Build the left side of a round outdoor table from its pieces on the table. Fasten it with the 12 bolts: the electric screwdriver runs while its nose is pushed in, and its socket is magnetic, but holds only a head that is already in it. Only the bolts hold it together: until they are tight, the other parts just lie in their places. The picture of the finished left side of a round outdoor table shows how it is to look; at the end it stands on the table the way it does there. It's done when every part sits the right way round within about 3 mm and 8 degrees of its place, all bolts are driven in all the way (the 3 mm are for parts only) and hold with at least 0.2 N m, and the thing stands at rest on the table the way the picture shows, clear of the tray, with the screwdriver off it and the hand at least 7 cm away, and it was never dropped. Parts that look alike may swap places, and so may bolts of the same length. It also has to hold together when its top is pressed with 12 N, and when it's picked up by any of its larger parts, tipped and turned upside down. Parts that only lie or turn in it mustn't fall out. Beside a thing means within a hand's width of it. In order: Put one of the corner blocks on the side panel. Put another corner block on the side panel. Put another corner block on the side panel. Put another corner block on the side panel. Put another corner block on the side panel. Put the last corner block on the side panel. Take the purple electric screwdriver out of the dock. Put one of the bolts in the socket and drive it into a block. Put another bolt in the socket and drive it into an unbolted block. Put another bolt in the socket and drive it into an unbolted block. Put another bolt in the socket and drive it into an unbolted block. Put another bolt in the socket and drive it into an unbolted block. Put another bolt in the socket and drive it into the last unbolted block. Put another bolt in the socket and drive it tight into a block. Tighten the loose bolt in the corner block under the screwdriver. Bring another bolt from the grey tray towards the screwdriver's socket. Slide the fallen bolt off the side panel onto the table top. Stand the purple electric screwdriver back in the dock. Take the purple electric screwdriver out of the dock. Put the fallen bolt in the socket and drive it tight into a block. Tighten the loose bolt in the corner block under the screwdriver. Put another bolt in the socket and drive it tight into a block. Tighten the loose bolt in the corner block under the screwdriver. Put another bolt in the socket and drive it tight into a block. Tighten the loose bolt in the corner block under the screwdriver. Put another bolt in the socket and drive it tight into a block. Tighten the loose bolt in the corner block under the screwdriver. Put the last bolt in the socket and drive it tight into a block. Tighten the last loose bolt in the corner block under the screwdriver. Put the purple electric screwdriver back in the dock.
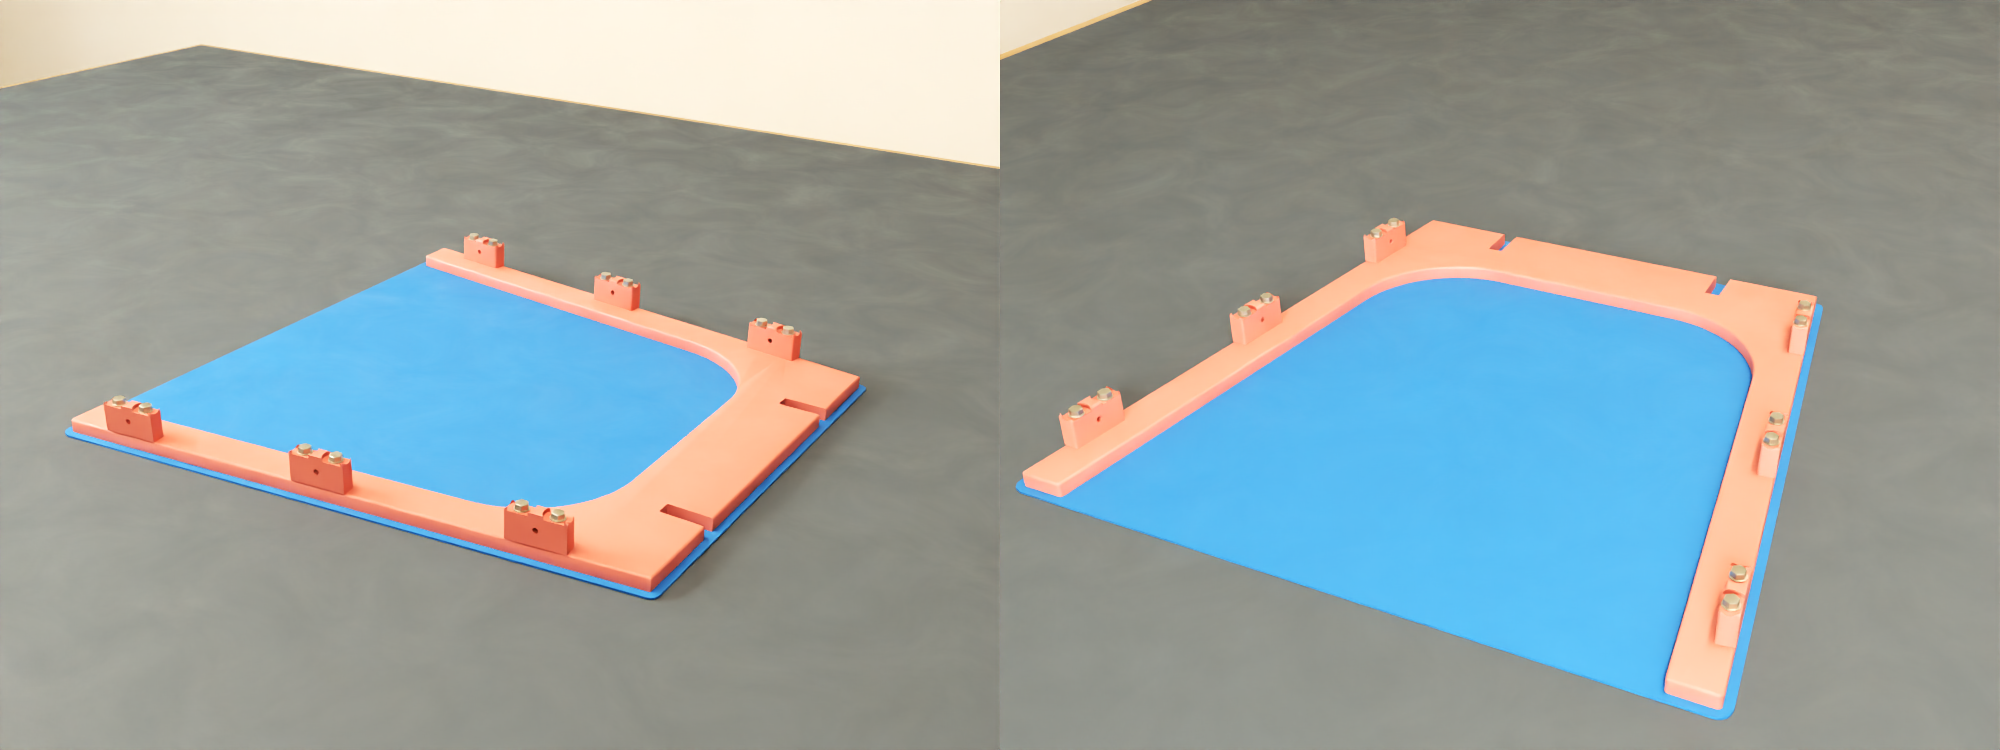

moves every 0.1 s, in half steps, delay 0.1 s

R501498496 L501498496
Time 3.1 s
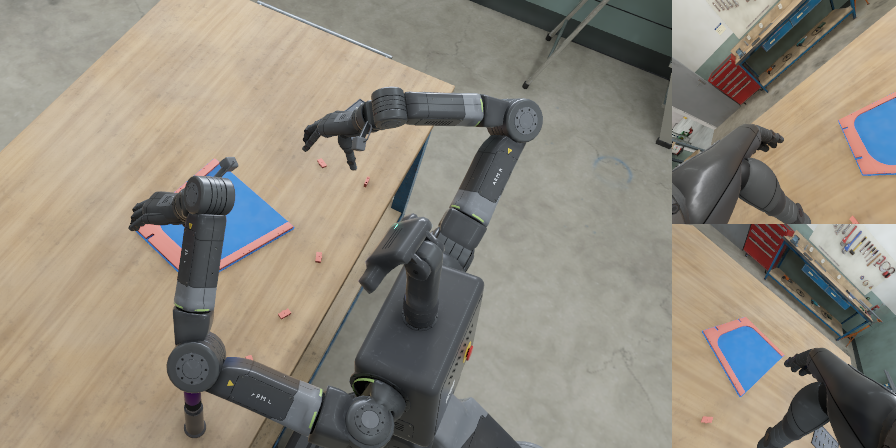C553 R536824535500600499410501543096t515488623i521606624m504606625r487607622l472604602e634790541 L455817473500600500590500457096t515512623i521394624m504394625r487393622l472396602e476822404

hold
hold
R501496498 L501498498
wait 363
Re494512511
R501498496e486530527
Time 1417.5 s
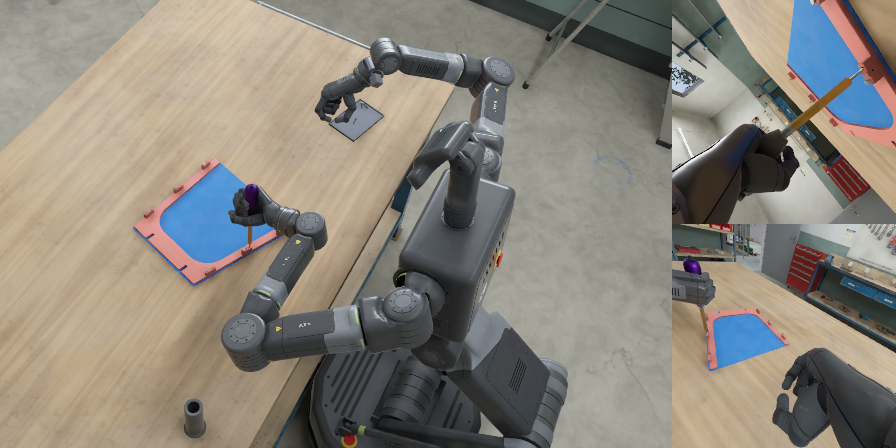C553 R541859594497594465400500509000t518536606i519558608m506544574r490540566l479539559e643832618 L479863520401510488511484402000t536438603i520465571m506466571r491470567l479471565e498855431

L501494498
hold
hold
hold
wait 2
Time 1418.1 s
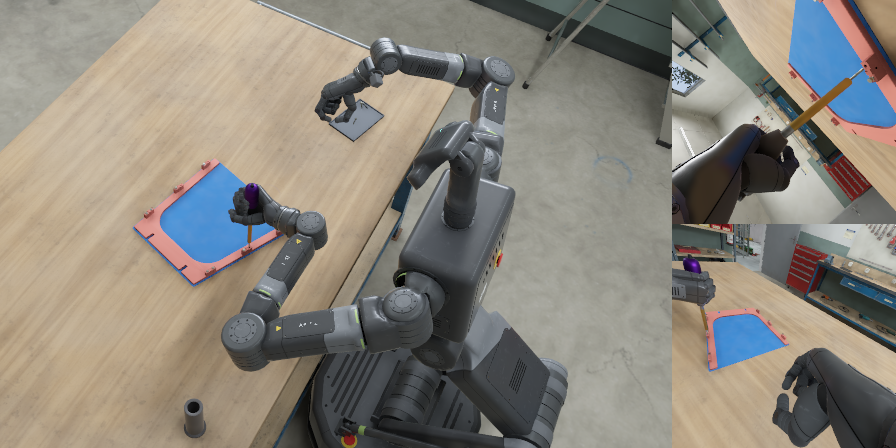C553 R541859594497594465400500509000t518536606i519558608m506544574r490540566l479539559e643832618 L479862520401509488511484402000t536438603i520465571m506466571r491470567l479471565e498855432

hold
Li501492486l500490482
L501498496
Lm500491487
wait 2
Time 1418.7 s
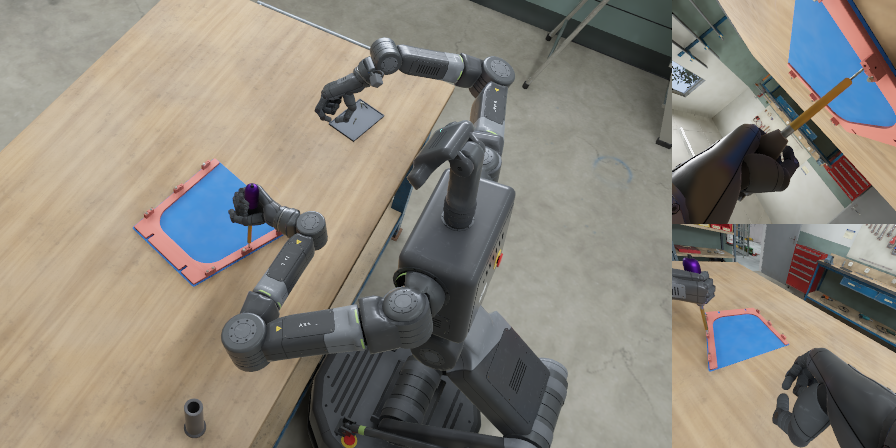C553 R542859594497594465400500509000t518536606i519558608m506544574r490540566l479539559e643832618 L479862520401509488511484402000t536438603i520465571m506466571r491470567l479471565e498855431

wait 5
L501496498
hold
hold
hold
L501498496r499489485
hold
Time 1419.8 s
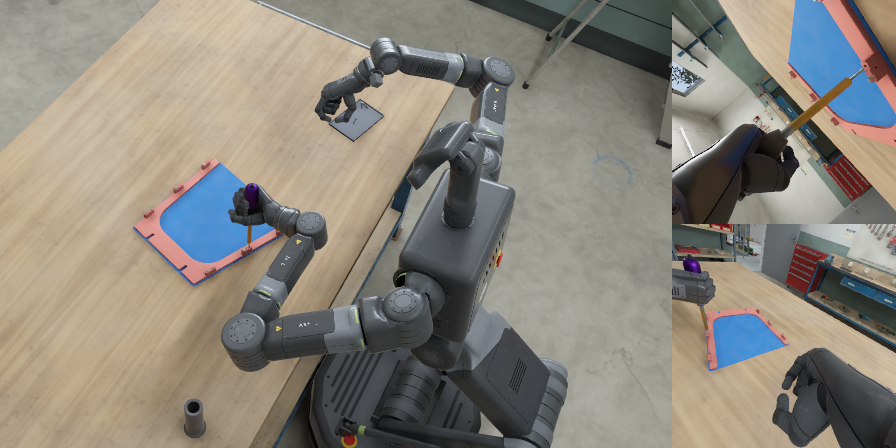C553 R541859594497594465400500509000t518536606i519558608m506544574r490540566l479539559e643832618 L479862520401509488511484402000t536438603i520465571m506466571r491470567l479471565e498855431

L503498497
L503500497
L503504497
L501506498
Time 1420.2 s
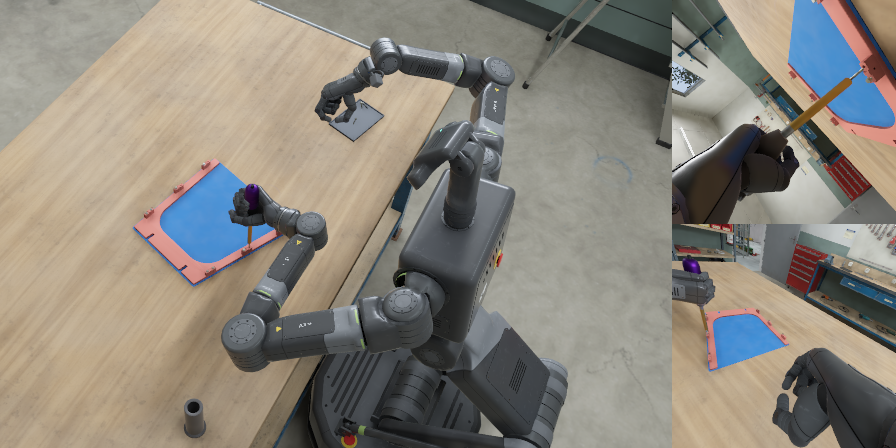C553 R541859594497594465400500509000t518536606i519558608m506544574r490540566l479539559e643832618 L479863520401509488511484402000t536438603i520465571m506466571r491470567l479471565e498855431

L501504498
L500504497i500492486
L500496497
L500494497
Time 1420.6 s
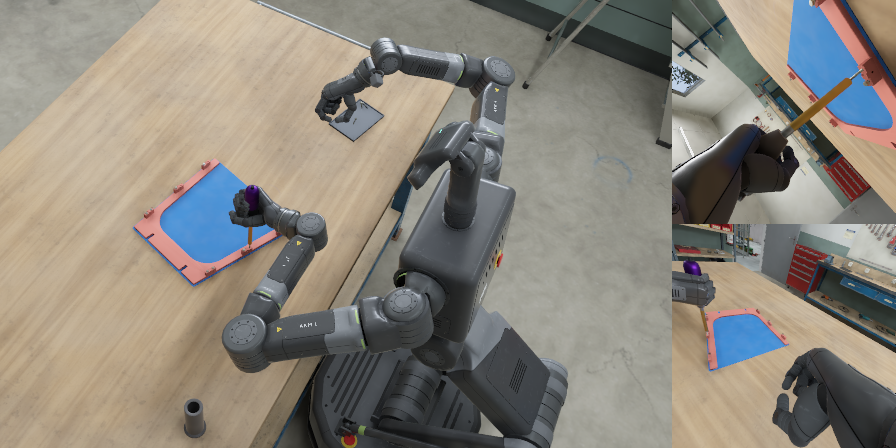C553 R542859594497594465400500509000t518536606i519558608m506544574r490540566l479539559e643832618 L479864520401510488511484402000t535438603i519465571m506466571r491470567l479471565e499856431

Lm499491486
hold
hold
Li501492485
